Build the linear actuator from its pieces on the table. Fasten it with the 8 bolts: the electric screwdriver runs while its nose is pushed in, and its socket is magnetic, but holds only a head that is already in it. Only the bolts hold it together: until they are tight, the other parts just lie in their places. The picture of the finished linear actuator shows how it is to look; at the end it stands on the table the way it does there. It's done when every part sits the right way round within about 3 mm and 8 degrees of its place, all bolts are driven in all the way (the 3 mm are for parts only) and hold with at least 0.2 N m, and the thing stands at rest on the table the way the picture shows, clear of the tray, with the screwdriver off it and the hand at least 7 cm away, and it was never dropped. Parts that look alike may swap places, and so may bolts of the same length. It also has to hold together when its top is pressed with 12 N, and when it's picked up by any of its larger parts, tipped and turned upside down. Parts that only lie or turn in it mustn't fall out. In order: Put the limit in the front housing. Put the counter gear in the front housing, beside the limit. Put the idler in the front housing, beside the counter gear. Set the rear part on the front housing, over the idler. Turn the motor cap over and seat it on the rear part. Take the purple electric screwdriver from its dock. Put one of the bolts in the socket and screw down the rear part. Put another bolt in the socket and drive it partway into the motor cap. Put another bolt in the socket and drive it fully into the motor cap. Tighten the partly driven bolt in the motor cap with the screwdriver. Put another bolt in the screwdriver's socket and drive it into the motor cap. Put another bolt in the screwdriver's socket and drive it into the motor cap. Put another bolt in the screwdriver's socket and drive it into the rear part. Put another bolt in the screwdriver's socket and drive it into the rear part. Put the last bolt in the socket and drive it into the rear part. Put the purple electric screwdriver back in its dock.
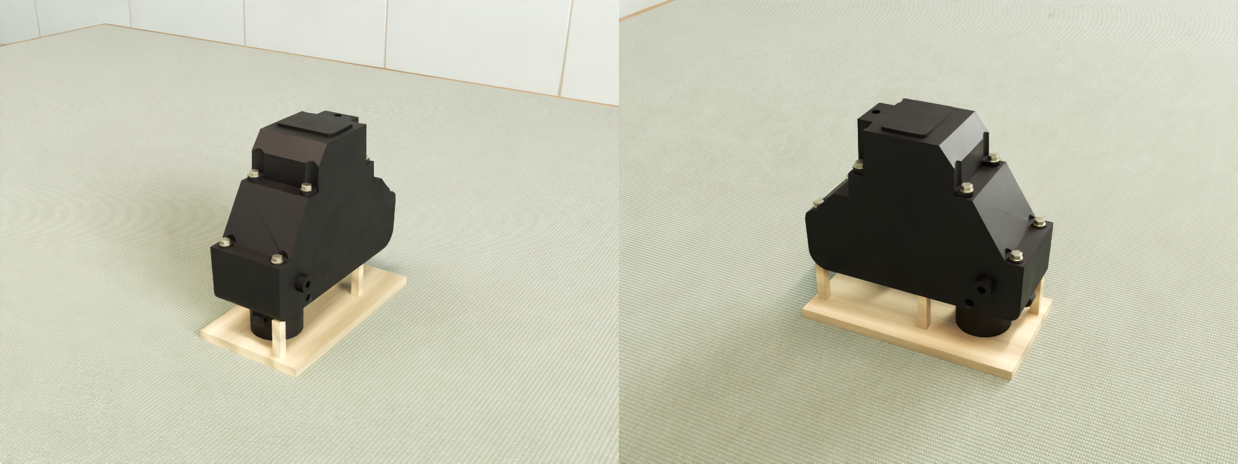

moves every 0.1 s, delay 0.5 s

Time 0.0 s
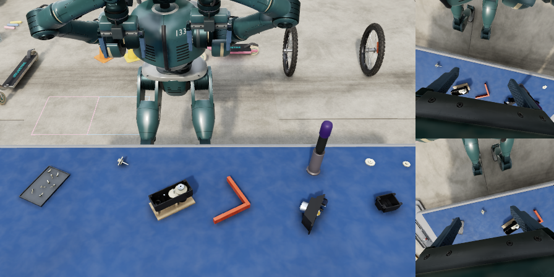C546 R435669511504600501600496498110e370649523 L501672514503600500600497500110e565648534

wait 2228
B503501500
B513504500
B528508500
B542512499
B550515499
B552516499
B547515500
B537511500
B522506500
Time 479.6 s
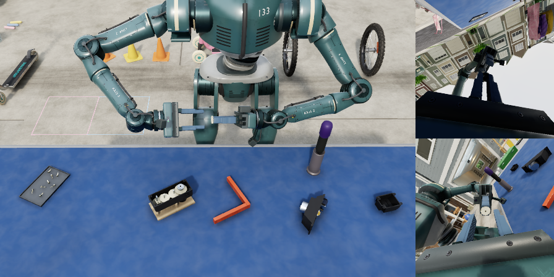C546 R498707472599513510499566425040e402674522 L500712476402488485519442421010e630706504

R503501501
hold
R500500500
hold
hold
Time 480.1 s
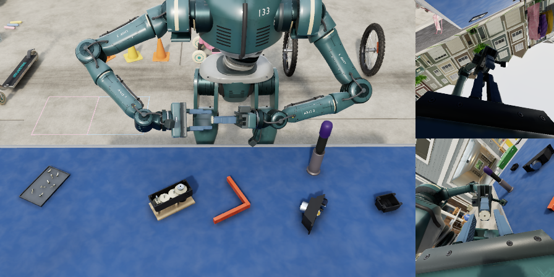C546 R504708472599514510498566425040e403676520 L500712476402488485519442421010e630706504

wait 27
R499500500
R499500500500500500496
R499501500
hold
R500500500500500500496
hold
R500500500500500500496
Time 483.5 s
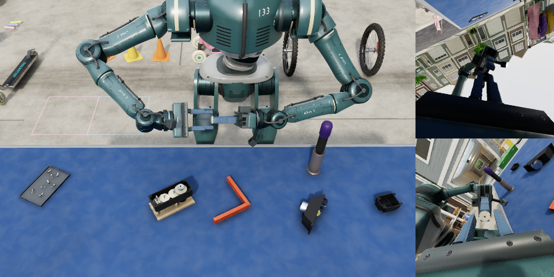C546 R505708473599514510498566425040e404676520 L500712476402488485519442421010e630706504

hold
R500500500500500500496
hold
R500500500500500500496 L500500500
hold
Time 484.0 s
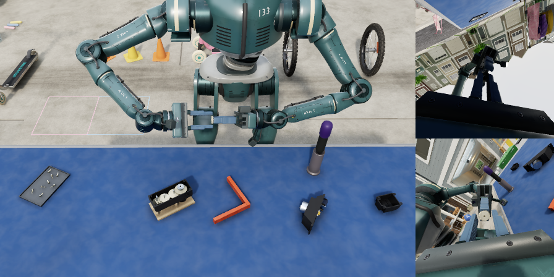C546 R504708473599514510498566425032e403676520 L500712476402488485519442421010e630706504

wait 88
L500500500500500500512
hold
hold
hold
L503500501
R499499499501501501500 L508500501
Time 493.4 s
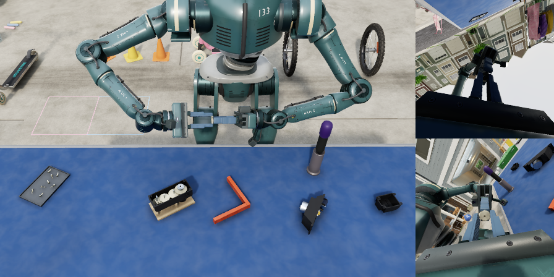C546 R504708473599513510498566425024e403676520 L500712476402488485519442421010e630706504

R498496496503504502500 L513501502
R496492492506508504500 L516502503
R495490488509511505500 L515502503
R494489486510512506500 L510500502
R493489485511513506500 L505500501
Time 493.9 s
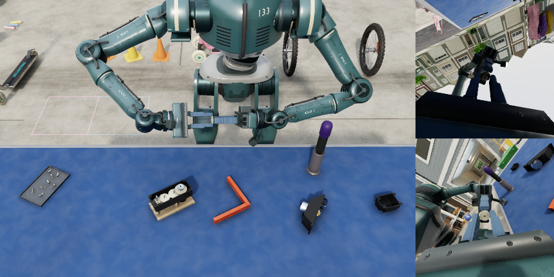C546 R504708473599514510498566425024e403676520 L501712476402488485519442421022e630706505

R493488484511513507500
R494488485510513507500
R494488485510513507500
R493488486511513507500
R492488486511513507500
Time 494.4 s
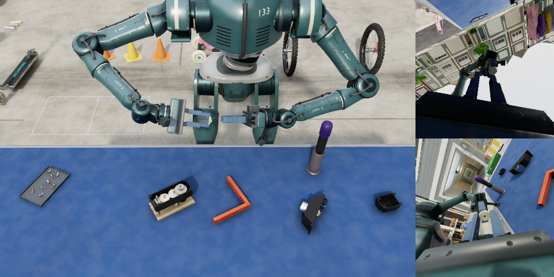C546 R502705467598521497482574435024e401671523 L508713477402488485519442421022e636703508

R492492486511514506500
R492499486511514506500
R492507487511513507500
R492513488512513507500
R492517487512513507500
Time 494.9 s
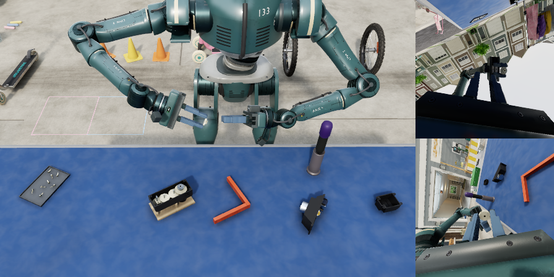C546 R497698458590538478456581462024e399663527 L508713477402488485519442421022e637703508

R492518487511513507500
R491518487511514507500e504493487
R491517487511514507500
R491517487511513507500
R492517487511513507500
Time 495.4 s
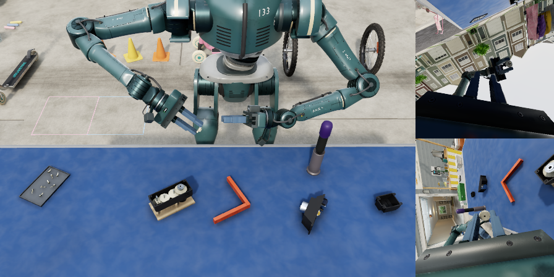C546 R492701451577554466440580492024e399659526 L508713477402488485519442421022e637703508

R492517487511514507500
R492517486511514507500
R492518487511513507500
R491518488510513507500
R491516489510514507500
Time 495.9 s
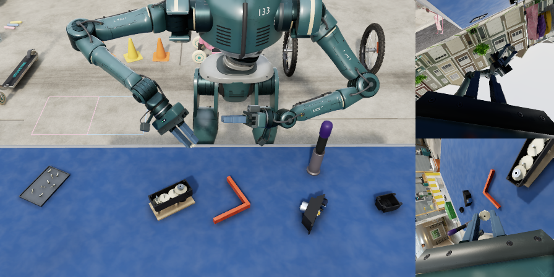C546 R487711444560571462432569524024e401656519 L508713477402488485519442421022e636703508

R491514490511514507500e512495480
R492510490511513507500
R492506490511513507500
R492505490511513507500
R492504490511513507500
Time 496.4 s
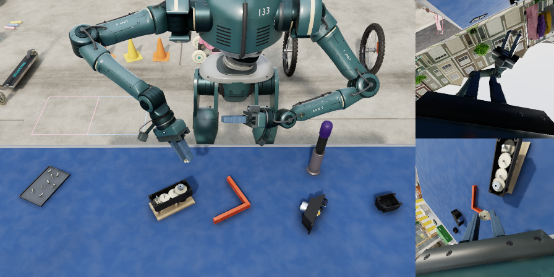C546 R481721437540585465434553554024e405656509 L508713477402488485519442421022e636703508

R491504490511513507500
R491503490511513507500
R492503490511513507500
R492503490510513507500
R492506491510512506500
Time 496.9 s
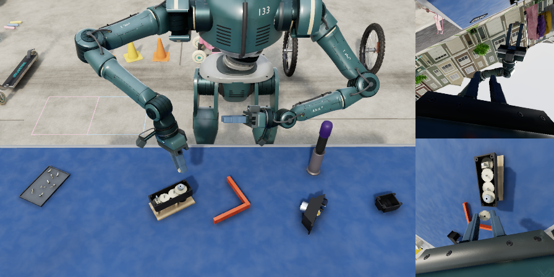C546 R476726433521595477445531578024e412654498 L508713477402488485519442421022e636703508

R493509492509511506500
R495514494507509505500
R496518497504505503500
R498517499
R500511500
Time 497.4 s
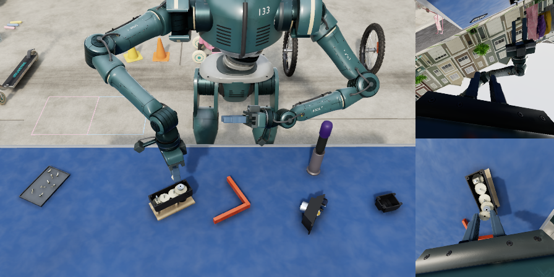C546 R472728428506600493462509592024e422653488 L508713477402488485519442421022e636703508

R500505500500500500500
hold
R500500500
hold
hold
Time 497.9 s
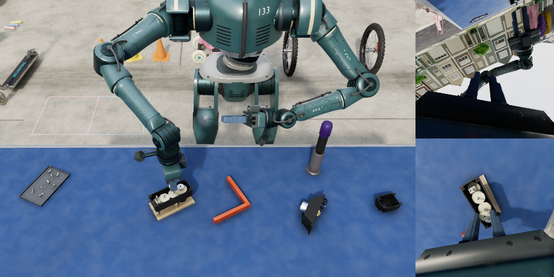C546 R469735426498600504475496597024e428656483 L508713477402488485519442421022e636703508

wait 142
R500501500
R500502500e502497499
R500503500 Le500503501
R500504500e501500499
R500505501
R501502499 L500498499
R500505500
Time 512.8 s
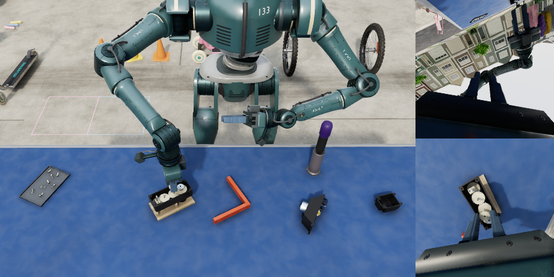C546 R469737426498600504475496597024e429657483 L508713477402488485519442421022e636703508

R500504500
R500503500
hold
R500501500
R500501500
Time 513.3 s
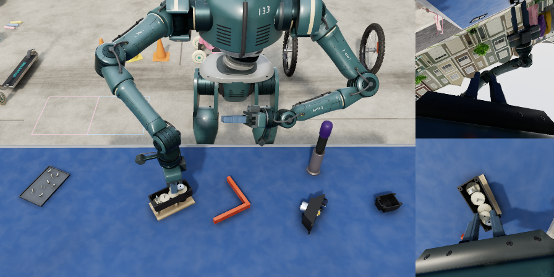C546 R469738426499600504475496597024e429657482 L508713477402488485519442421022e636703509

R500501500
R500501500
R500502500
hold
R500501500
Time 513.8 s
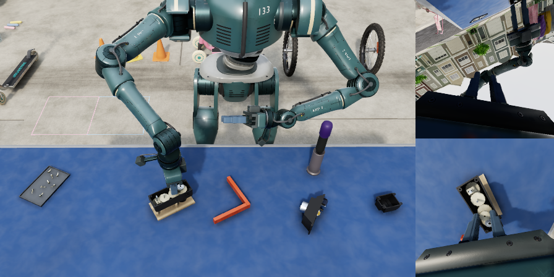C546 R469740426499600504475496597024e430657482 L508713477402488485519442421022e636703509

R500501500
R500502501
R500502501
R500502500
R500502500
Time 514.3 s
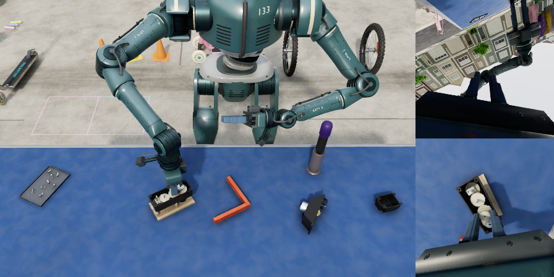C546 R469741426499600504475496597024e430658482 L508713477402488485519442421022e636703509

R500502500
R500502500
hold
hold
hold
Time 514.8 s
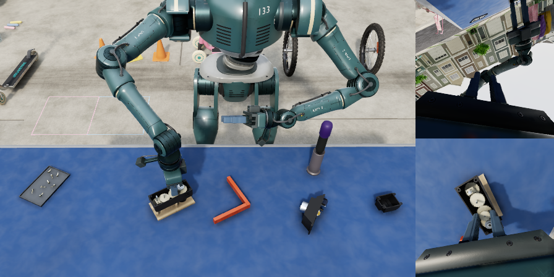C546 R469742426499600504475496597024e430658482 L508713477402488485519442421022e636703509

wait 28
R500500500500500500514
R500500500500500500509
hold
hold
hold
R500496500
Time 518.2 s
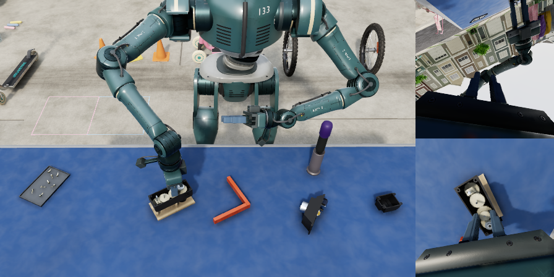C546 R469742426499600504475496597024e430659482 L508713477402488485519442421022e636703509

R500490500500500500507
R499482500
R499477500
R499477499
R500483500
R500490500
hold
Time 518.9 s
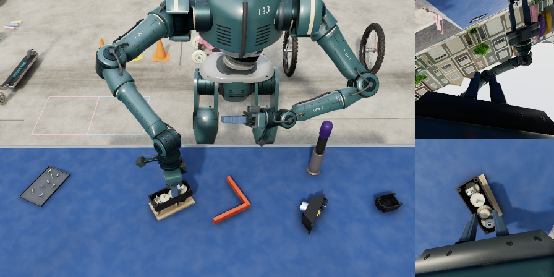C546 R469740426499600504475496597035e430658482 L508713477402488485519442421022e636703509

hold
hold
hold
hold
hold
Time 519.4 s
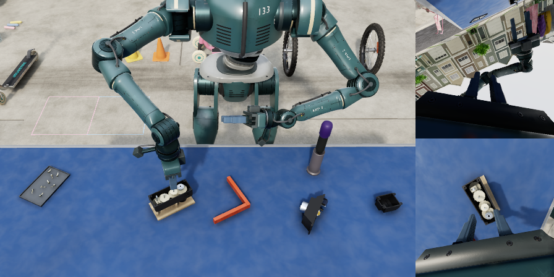C546 R469730426499600503475496597040e428653483 L508713477402488485519442421022e636703509

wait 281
R502500500500501499500
R507500500500501497511
R516500500500501492500
R524499501499502487500
R529497502499503484500
R531495502499503482500
R532495500499503482500
R532495500499503482500
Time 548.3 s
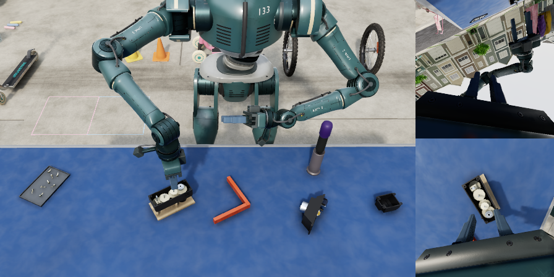C546 R470730426500600504476497597045e428653483 L508713477402488485519442421022e636703509

R532495500499503482500
R530495501499503482500
R531496501499503482500
R531496501499503481500
R532495500500504481500
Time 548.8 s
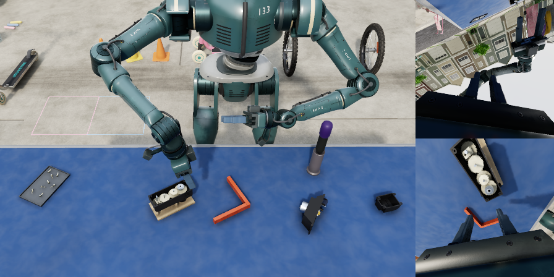C546 R485730427530596501481505598051e426658485 L508713477402488485519442421022e636703509

R532495499499504482500
R533494496498505483500
R536494492498507484500
R540492486498510486500
R543491482498513488500
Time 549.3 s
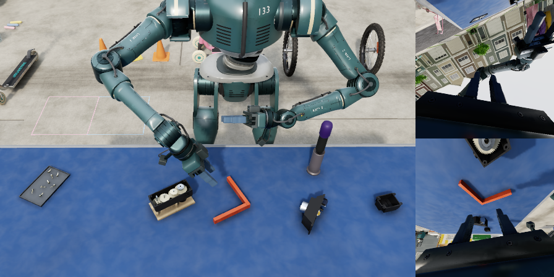C546 R503728427560580497489512599051e425666487 L508713477402488485519442421022e636703509

R544491478498514489500
R543492476498515489500
R541491476498515490500
R541492479498514491500
R540501487501512494500
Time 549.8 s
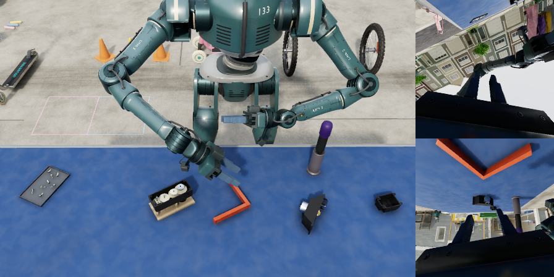C546 R521726425579560488503516599051e430676486 L508713477402488485519442421022e636703509

R535512494504510499500e552453476
R526525501508507505500
R520536509511504510500
R518540515513503512500
R517540517513503512500
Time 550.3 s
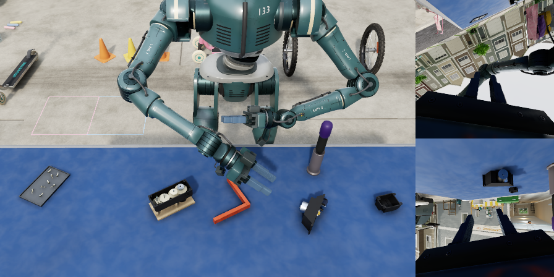C546 R547722412583541462535515593051e446675476 L508713477402488485519442421022e636703509

R517537517512502511500
R515531514511502509500
R510520509507501506500
R505510505503501503500
hold
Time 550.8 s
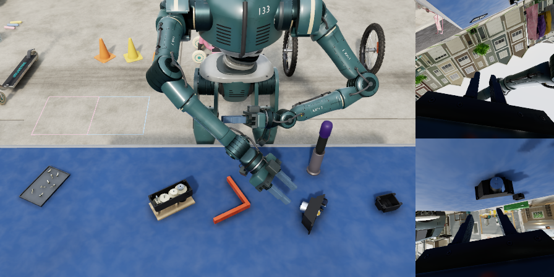C546 R562736415574555461545504589051e473658469 L508713477402488485519442421022e636703509

R500500501500500501500
hold
R500500500
hold
hold
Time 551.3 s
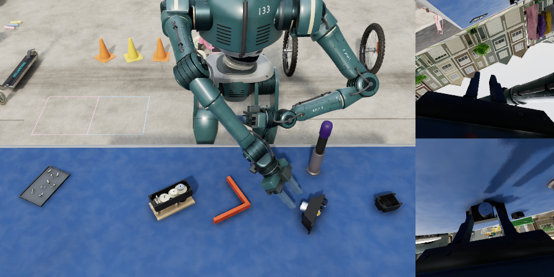C546 R568750422564570468548496588051e490659470 L508713477402488485519442421022e636703509

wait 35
R502502499
R504504498
R507507497
R510509495499500499500
R510510495
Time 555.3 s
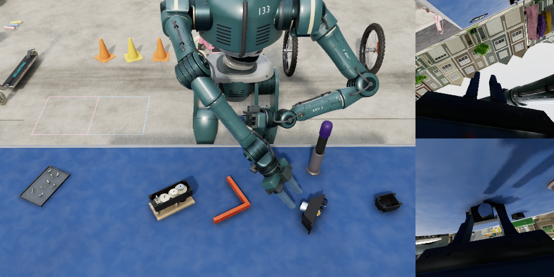C546 R568750422564570468548496588051e490658470 L508713477402488485519442421022e636703509

R509510495
R507507496
R504506498
R503503498
hold
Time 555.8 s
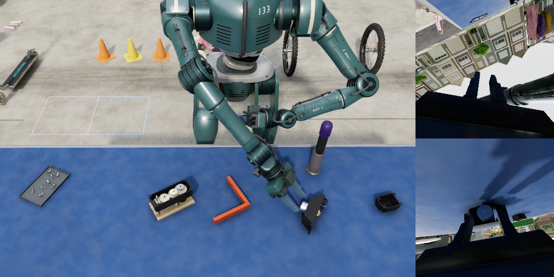C546 R572753420564570468548496588051e493663471 L508713477402488485519442421022e636703509

R501500499
hold
R500500500500501500492
hold
R500500500500500500492
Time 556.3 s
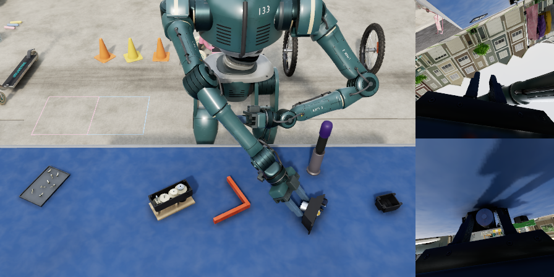C546 R574756418564570468548496588051e495670473 L508713477402488485519442421022e636703509

hold
R500500500500500500492
R500500500
hold
hold
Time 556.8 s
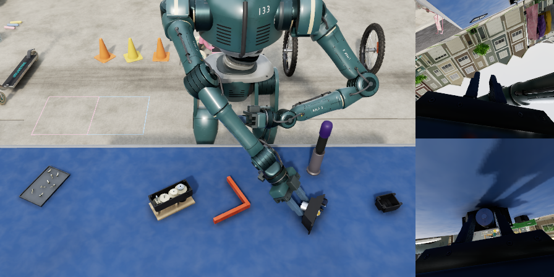C546 R575756418564570467548497587039e496670474 L508713477402488485519442421022e636703509

R500500500500500500492
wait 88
R500498500
R500493499
R501484499
R500475499499500500500
R496472501498498501500
R491473502497495501500
R483480501495491503500
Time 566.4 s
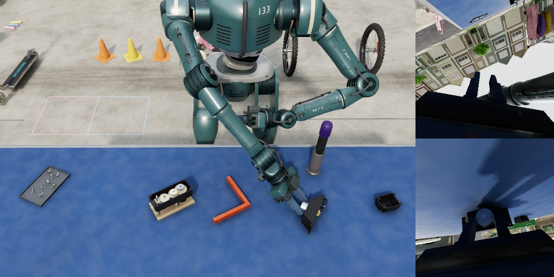C546 R575756418564570468548496588035e496670474 L508713477402488485519442421022e636703509

R476488502492488505500
R471491503491486506500
R470492503492486506500
R471491502492486506500
R472492503491485506500
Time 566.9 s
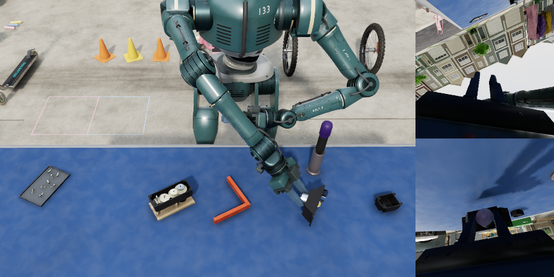C546 R572744419564571469543500590035e494657471 L508713477402488485519442421022e636703509

R471491503491485507500
R469492503492486507500
R470492504492486506500
R471492503491486506500e469498503
R473491501490486506500
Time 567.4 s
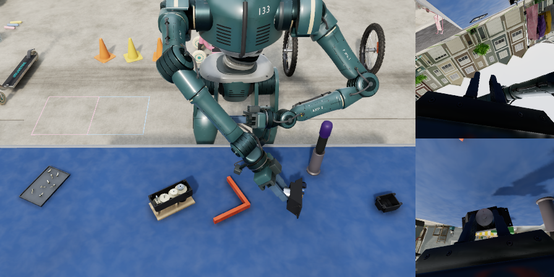C546 R557740419562574475520516597035e478651469 L508713477402488485519442421022e636703509

R476489499490486506500
R478489497489487506500
R478489496489488505500
R478489497489487505500
R478488497489487506500
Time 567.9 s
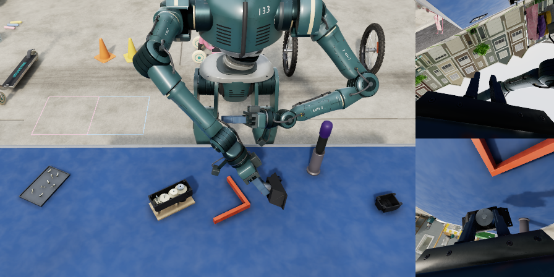C546 R541735420558578479490533594035e462647469 L508713477402488485519442421022e636703509

R479489497489487506500
R479490498489487505500
R479491499489487505500
R479489499489488506500
R480488499489487506500
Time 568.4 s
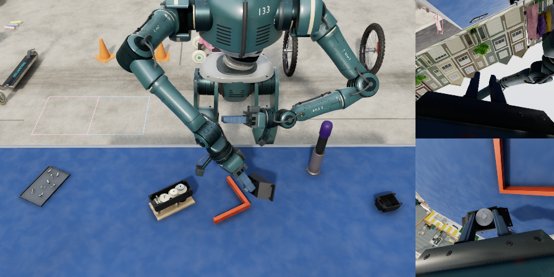C546 R527729417554581477459549577035e451644472 L508713477402488485519442421022e636703509

R479488498489487505500
R478489497489487505500
R478489497489487505500
R479490497489487506500
R480492497489488506500
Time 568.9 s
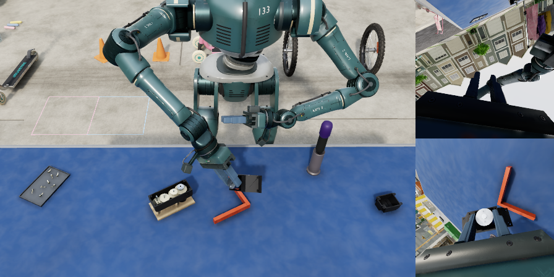C546 R517724416550582473439556556035e441642476 L508713477402488485519442421022e636703509

R480491497489488505500
R479491497489487506500
R477494500489488507500
R477497503488490507500
R477499505488491508500
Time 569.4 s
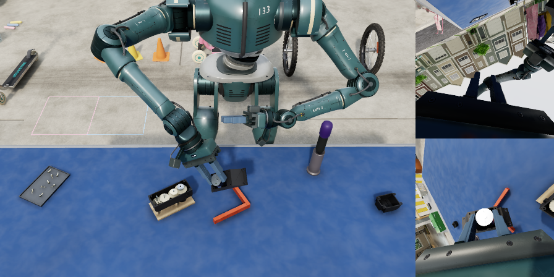C546 R505717413548582468420556522035e431642482 L508713477402488485519442421022e636703509

R477501507488491509500
R476501507487491510500e483503516
R475501507487492510500e480510519
R476501508488492509500
R477502509488492509500e483509520
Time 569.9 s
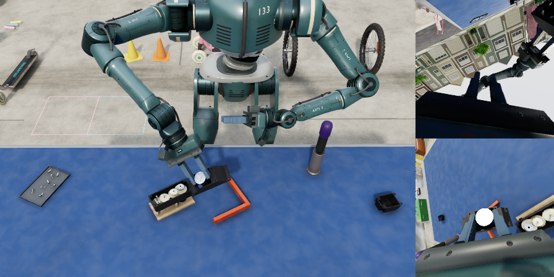C546 R494713413545580460411546492035e423642488 L508713477402488485519442421022e636703509

R477501508487492510500e482513521
R477502508488492510500 Le500500501
R479505506489492508500
R482511506491493507500
R489513503494496505500
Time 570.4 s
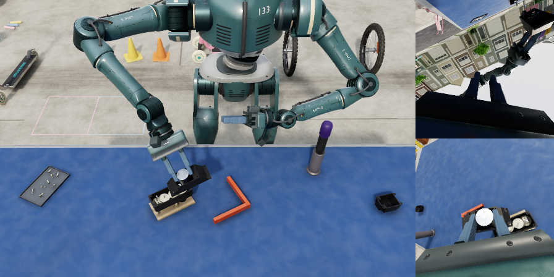C546 R482714418537577448408523469035e413644498 L508713477402488485519442421022e636703509

R495517503497498502500
R498511501
R499505501e501500498
hold
hold
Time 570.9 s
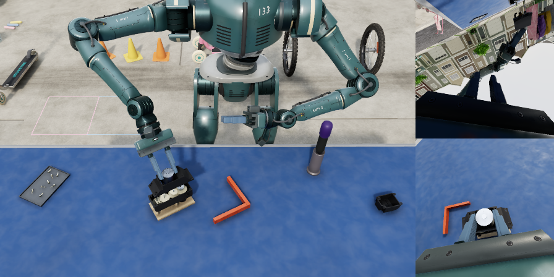C546 R471717422533571437411500454035e406650508 L508713477402488485519442421022e636703509

hold
hold
hold
hold
hold
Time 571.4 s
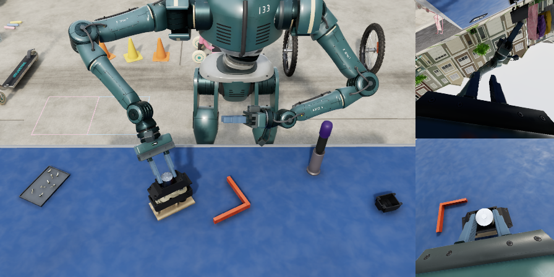C546 R471722422533570437412499453035e406652508 L508712477402488485519442421022e636702509

hold
R500499500499500500500
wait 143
R500500500
R500502500500501500500
R501503500
R501503501
R500502501
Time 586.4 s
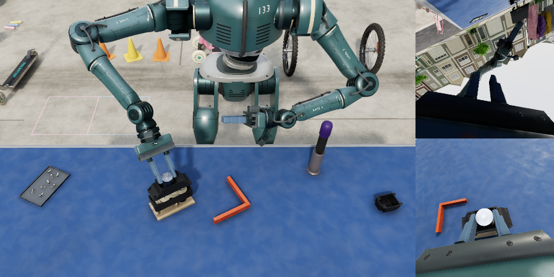C546 R471722422533570436412498453035e406653508 L508713477402488485519442421022e636702509

R500502501
R500502500
hold
R500500500
hold
